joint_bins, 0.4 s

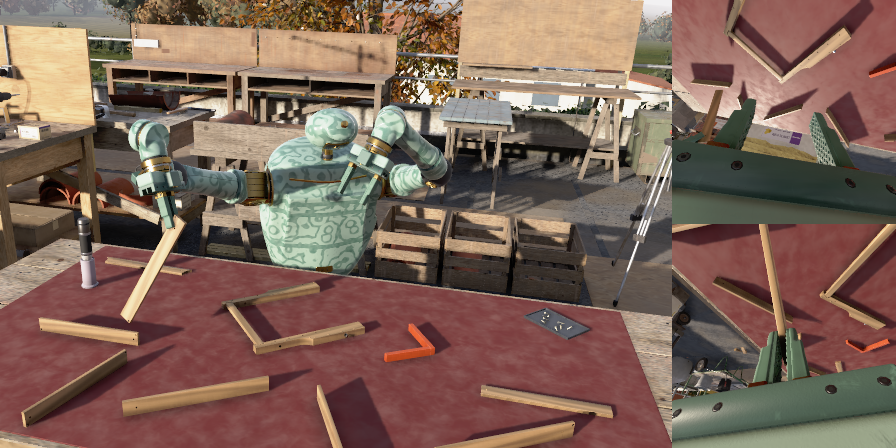R joints 138 59 -83 54 -128 125 -95, 621 -506 325, 41 18 -89, -73 66 -20, 8. L joints 127 7 -61 67 139 -116 57, 582 -49 357, 14 -50 -86, 77 59 -22, 62. Torso joints 143. Base. Camera 2070 -547 826, -90 28 -33, 28 96 3

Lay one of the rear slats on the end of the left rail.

123 114 146 126 144 138 182 0 128 128 128 128 128 128 128 144 128 128 128 128
